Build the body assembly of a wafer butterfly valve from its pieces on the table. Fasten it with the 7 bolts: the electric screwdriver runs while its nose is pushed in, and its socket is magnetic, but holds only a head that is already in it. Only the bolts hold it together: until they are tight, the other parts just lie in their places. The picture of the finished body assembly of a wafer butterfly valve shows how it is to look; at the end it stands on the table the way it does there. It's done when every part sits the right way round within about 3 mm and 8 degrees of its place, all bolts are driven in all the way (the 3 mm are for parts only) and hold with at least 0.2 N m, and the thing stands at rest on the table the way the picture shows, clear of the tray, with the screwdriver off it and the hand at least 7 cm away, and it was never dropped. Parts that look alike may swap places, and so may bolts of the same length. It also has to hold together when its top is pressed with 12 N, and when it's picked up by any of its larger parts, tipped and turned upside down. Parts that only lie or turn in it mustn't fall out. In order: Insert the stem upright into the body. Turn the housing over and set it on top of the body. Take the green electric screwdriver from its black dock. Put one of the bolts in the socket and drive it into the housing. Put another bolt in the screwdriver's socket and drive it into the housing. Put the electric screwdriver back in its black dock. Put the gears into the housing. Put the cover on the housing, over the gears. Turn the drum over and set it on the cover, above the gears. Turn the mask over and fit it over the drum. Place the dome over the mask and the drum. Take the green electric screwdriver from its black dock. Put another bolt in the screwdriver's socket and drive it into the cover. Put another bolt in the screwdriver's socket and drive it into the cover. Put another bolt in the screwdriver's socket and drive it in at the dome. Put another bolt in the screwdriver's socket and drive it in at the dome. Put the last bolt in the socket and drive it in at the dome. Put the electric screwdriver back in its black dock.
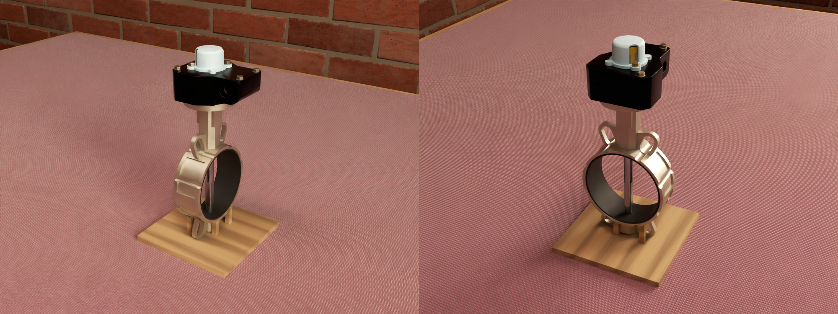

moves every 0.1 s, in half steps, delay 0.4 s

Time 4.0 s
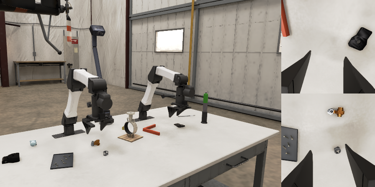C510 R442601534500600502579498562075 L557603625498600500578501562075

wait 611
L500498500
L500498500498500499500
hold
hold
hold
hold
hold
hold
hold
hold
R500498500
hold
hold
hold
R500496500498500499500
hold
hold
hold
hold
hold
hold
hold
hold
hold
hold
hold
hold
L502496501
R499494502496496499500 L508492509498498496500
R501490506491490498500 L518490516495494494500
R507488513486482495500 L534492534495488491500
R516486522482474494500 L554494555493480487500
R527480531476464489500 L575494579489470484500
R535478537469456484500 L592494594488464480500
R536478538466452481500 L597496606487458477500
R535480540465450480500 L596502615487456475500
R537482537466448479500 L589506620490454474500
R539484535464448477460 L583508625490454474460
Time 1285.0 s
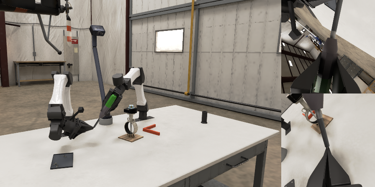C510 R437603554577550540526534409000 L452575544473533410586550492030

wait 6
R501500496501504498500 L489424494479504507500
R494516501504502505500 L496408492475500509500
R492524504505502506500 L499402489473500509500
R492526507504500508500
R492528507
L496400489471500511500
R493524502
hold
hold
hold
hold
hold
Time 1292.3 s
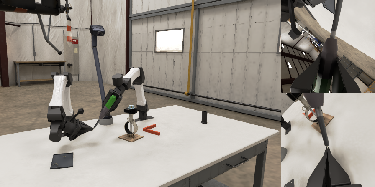C510 R436605555577549541526534410000 L453576545473535410586550493030

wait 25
R497510500500500503500
R500502500500500500500 L497400488471500511500
R501498498500500500514 L497402488
R501496498
hold
hold
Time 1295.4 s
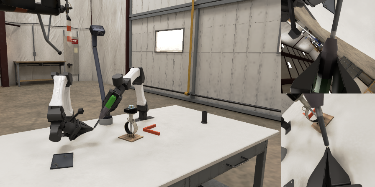C510 R436605555577549541526534410000 L453576545473535410586550494030

hold
hold
hold
hold
hold
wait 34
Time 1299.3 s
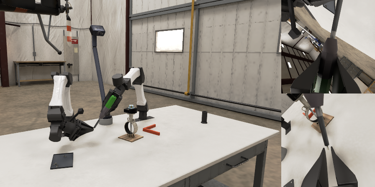C510 R436605555577549541526534410014 L453576545473535410586550494030

hold
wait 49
R497498498
R492500497500498503500
R485496493
R479490488499496502500
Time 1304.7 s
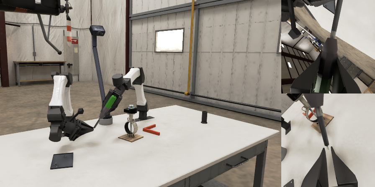C510 R436605555577549541526534410014 L453576545473535410586550494030

R472482484493494499500 L498388493470500509500
R474476482487488497500 L503362500465502509500
R486472489481482492500 L509336507464504505500
R505468496475476486500 L516312518460506499500
R520470500469470481500 L527286531458508492500
R529476505463468479500 L538254542451510488500
R535480507457464477500 L553244556449514481500
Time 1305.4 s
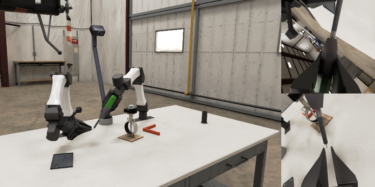C510 R433603552577550539526531409014 L453576545473535410587550494030

R539478508457464474500 L566260574450516474500
R539478505455466473526 L577284593450516466500
R542476502455466470500 L581312608452518460500
R542476502455466470500 L577340616454518454500
R543478503456466468500 L575372619460520451500
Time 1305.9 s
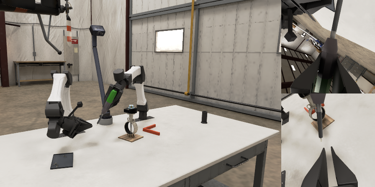C510 R436598552575551542542513410014 L456567549473535410590542489030

R543478503456466468500 L566392607460518451500
R544478506457466467500 L556406591458516457500
R542478508457466467500 L543420572458514462500
R542478508457464467500 L531436552461510472500
R541478509459464465500 L519444530
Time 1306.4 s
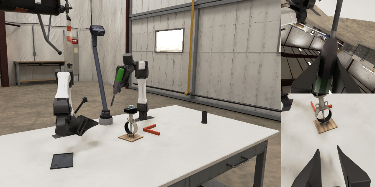C510 R442595555572552546559488420040 L469543565472525407595520477030

R540476511459464465500 L512444514467506490500
R540478514460464464500 L506436505
R541478516463464463500
R542478518463464463500
R542478518464464462500
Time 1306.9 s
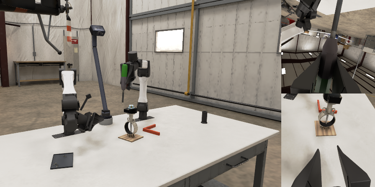C510 R448591557570552549570463439040 L477541578471524407595497469030

R541478516464464462500
R541480516464464462500
R542480518465464460500
R544480519465464460500
R544478522466464459500
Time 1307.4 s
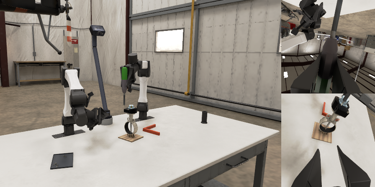C510 R454588561568552552572441464040 L478545578471526408595494468030

R543478523466464459500
R542478525468464457500
R542478525469466458500
R540480524471466459500
R537480521474470462500
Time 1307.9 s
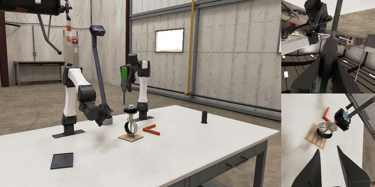C510 R460584566566550556565424492040 L478544578471526408595494468030

R532482515477476467500
R524488508485482473500
R518492504490488480500
hold
hold
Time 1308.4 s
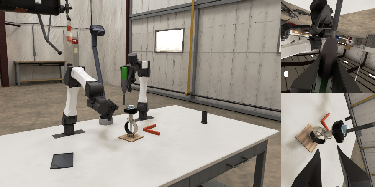C510 R466581571564548560549414517040 L478544578471526408595494468030

hold
hold
hold
hold
hold
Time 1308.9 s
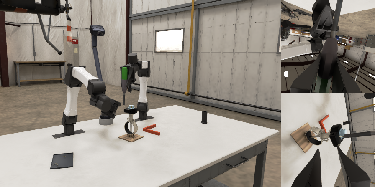C510 R467580572563547562541412526040 L478544578471526408595494468030

hold
hold
hold
hold
hold
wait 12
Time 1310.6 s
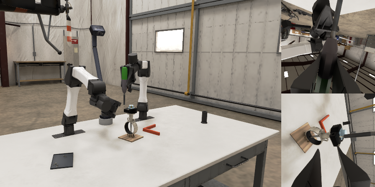C510 R467580572563547562540412526040 L478544578471526408595494468030

hold
hold
hold
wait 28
L502412501
L503436492474502505500
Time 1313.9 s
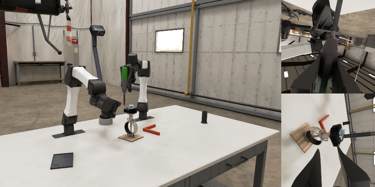C510 R467580572563547562540412526040 L478544578471526408595494468030

L504462482482498504500
L504472478485498503500
L506474476486498505500
L506478476486498505500
L507480475488498503500
L502478478
L496476482486500505500
L496476482486500505500
L496476482488500503500
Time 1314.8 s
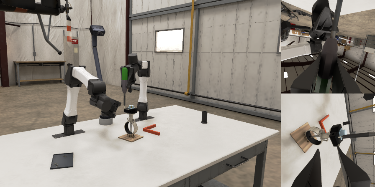C510 R467580572563547562540412526040 L478546578471527408595494469030

hold
hold
hold
hold
L498476483
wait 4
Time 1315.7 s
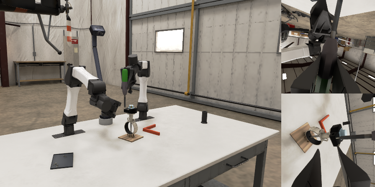C510 R467580572563547562540412526040 L478548577472529408595494469030

hold
hold
hold
hold
hold
hold
hold
hold
hold
hold
hold
hold
hold
hold
hold
hold
hold
hold
hold
hold
hold
hold
R511494499
hold
hold
hold
hold
hold
hold
hold
hold
hold
hold
hold
hold
hold
L496460489484502505500
L491436498477504507500
L489428504474504508500
L488428506
L488430506477504507500
L489434507
L488436506
L487438507478504508500
L487440507
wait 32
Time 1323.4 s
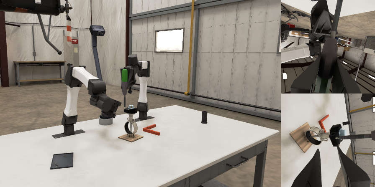C510 R467580572563547562540412526040 L477548577471528409595494468030

hold
hold
hold
hold
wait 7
L491432505
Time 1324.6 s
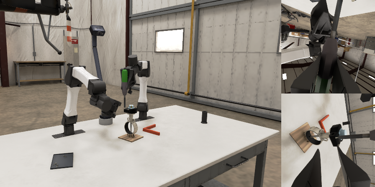C510 R467580572563547562540412526040 L477548577471529409595494468030

L498426503474502508500
L502420501472500506500
L503420502
L502422504
L499424504474500508500
L498426506475502506500
L498428506
L501430506
hold
hold
L498430506477502507500
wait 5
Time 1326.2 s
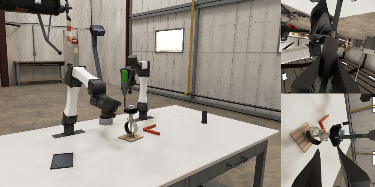C510 R467580572563547562540412526040 L478548577471529409595494469030

hold
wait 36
L497432498
L495440486478502506500
L495444484
L495446484481502505500
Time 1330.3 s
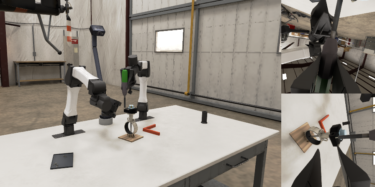C510 R468580572563547562539412526040 L478548577471529409595494469030

L495448484
L495450484
L495458484484502505500
L497470485486502505500
L495474486
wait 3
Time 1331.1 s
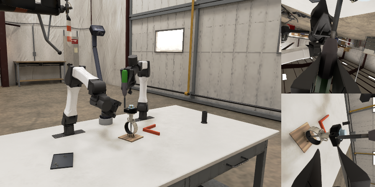C510 R468580572563547562539412526040 L478549577471529409595494469030

hold
hold
hold
hold
hold
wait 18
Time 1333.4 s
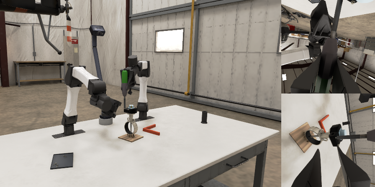C510 R468580572563547562539412527040 L478550577471530409595494468030

hold
hold
hold
hold
hold
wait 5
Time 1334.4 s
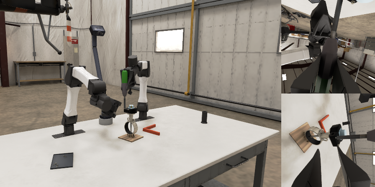C510 R468580572563547562539412527040 L478550577471530409595494468030

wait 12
R508502499501498496460 L497466490
R506520499499496502500 L498458499484502505500
R506544502495492506500 L498464506486502505500
R515570507491486508500 L500492510498502503500
R523598510487480510500 L501524516509502502500
R529622515481476511500 L503556522520502500500
R531636519477472513500 L505586529530502498500
R530642521473470512500 L506614538541502496500
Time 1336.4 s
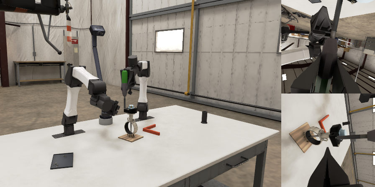C510 R468581573563547562539412527000 L478550577471529409595494468030

R528644522470470509500 L509642547553500493500
R523644523469470507500 L509670560565500492500
R518642522469470507500 L511688567571500490500
R518634519471472505500 L513688568
R517620514475476503500 L513686568571500490500
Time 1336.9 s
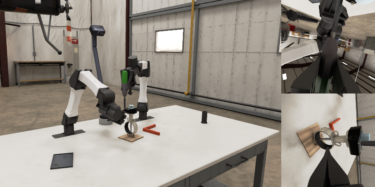C510 R473597577551555566540417538000 L478551577471530409595495468030

R514600511481484505500 L513684568
R509582507486492505500
R504566505 L514682567
R500554503 L514682569
R500544503
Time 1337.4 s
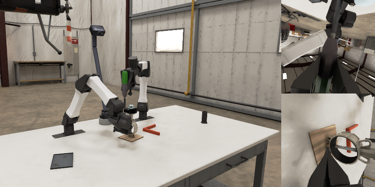C510 R477617582539565566535424554000 L478552577471530409595495468030

R499538502 L514682569
R496540499495500506500 L514684569
R491542498494498508500
R488546496491498511500 L516684568
R486548495490498513500
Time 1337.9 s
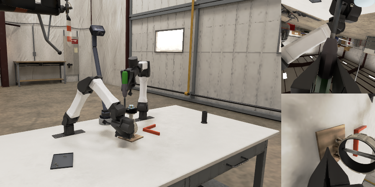C510 R478624582538567564533426559000 L478552578471530409595495468030

R485554493487496513500
R483558492486496515500 L514684567
R483558492
hold
L514684567
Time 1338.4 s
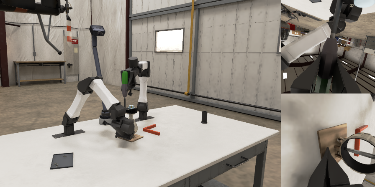C510 R479625582538568563533427559000 L478552578471530409594495468030

hold
hold
hold
hold
hold
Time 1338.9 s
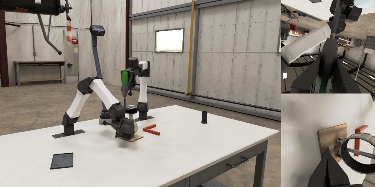C510 R479625582538568563533427560000 L478553578470530409594495468030

hold
L516684568
hold
hold
L514684567
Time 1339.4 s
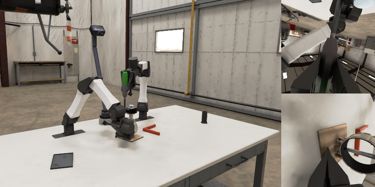C510 R479625582538568563533427560000 L478553578470530409594495468030

hold
L513684568
hold
hold
hold
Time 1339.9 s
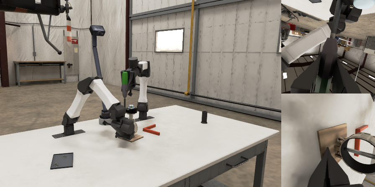C510 R479625582538568563533427560000 L478553578470530409594495468030

hold
hold
hold
hold
hold
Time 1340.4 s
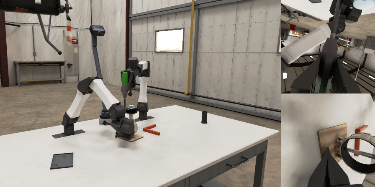C510 R479625582538568563533427560000 L478553578470530409594495468030

L513682568
L513682568573500488500
hold
hold
hold
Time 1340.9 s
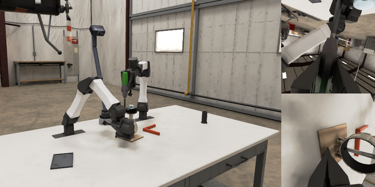C510 R479625582538568563533427560000 L478553578471530409595496468030

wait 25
L513670561568500487500
L514632541555498487500
L513596523543498488500
L510568513533498490500
L508548506525498491500
L506528502513500493500
L505504496504500495500
L502480491494500498500
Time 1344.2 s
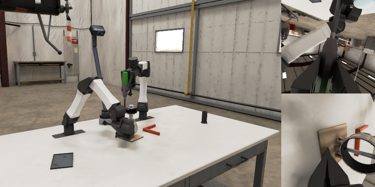C510 R479625582538568563533427560000 L478552577471529409595495468030

L500454487483500499500
L498428483474500500500
L498402483465500503500
L498372493457502507500
L498344503450502509500
L498330506446502511500
L498318509443502511500
L500306510437502512500
L500296510435502512500
L500284513432502513500
L500278513429502513500
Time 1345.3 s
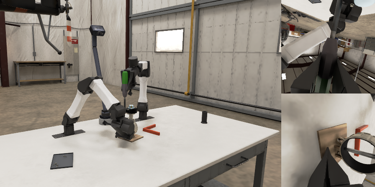C510 R479625582538568563533427560000 L478550577471529409595495469030

L500276513
L500280513429502513500
hold
hold
hold
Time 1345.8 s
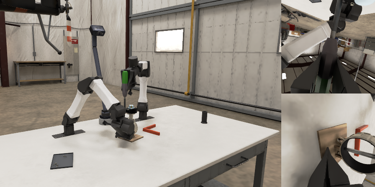C510 R479625582538568563533427560000 L478548577471527408595495469030

hold
hold
hold
hold
hold
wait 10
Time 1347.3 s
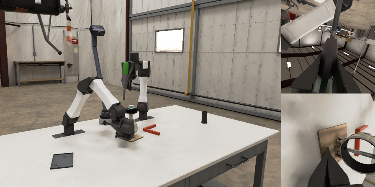C510 R479625582538568563533427560000 L478537577470513405595494469030

hold
hold
hold
hold
hold
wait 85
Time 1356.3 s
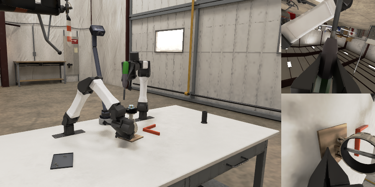C510 R479625582538568563534427560000 L478536577470513405595494469030

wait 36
R483554492
R492524494489496504500
R501486496491496495500
R501466488492498494500
R500456480 L500392510
R494444465488500493500 L498406503469500507500
R488432450483500492500 L495424494477500510500
R473434424473500492500 L486434479482498514500
R456444397463498492514 L478442463487498520500
R436458374452496496500 L464452436489496530500
R418472361443494499500 L446462413492494539500
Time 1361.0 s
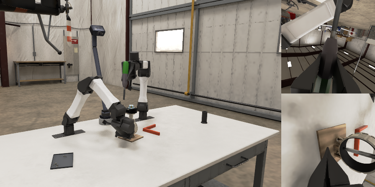C510 R478623581538568563533427560000 L478536577470513405595494469030

R402480355438492505500 L436482400496492548500
R391482354435488508500 L428498391498490554500
R376488360436486514500 L426506387499488557500
R362496365440484519500 L426510389499486560500
R358504367442482523500 L424508393496484560500
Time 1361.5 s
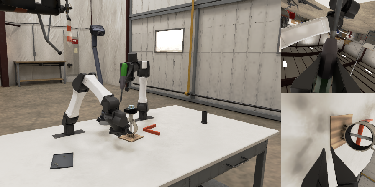C510 R471616564541577549533437571014 L474540570471517406596503471030

R357510368442482526500 L421506400495484559500
R352514375445482531500 L422498409491484557500
R347514381449480534500 L427490418488484551500
R344508388450480535500 L442468432483486545500
R339502398453480537500 L457444444479488537500
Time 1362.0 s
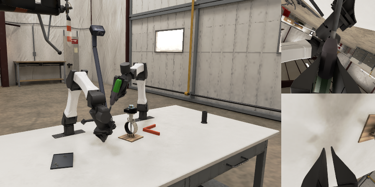C510 R451616540535591523534465587014 L463560554472528408594529480030

R347496414456482537500 L473418454
R364490427462482536500 L481398460
R395486443469484529500 L484390465466494521500
R428486456477486523500
R455488467482490516500
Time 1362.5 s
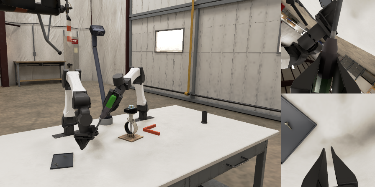C510 R426620523517598503532491594014 L453577545474535410589546492030

R473490479487492510500 L488404473
R484490488
hold
hold
hold
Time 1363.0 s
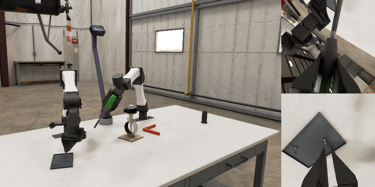C510 R411620515503600492527507596014 L453575544474533409587549493030

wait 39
R494492495
R496500495499500502500
R501512493502502501500
R499524492506502502500
R497534490510502503500
R497540490512502504500
R496538492510502503500
R495528494508502503500
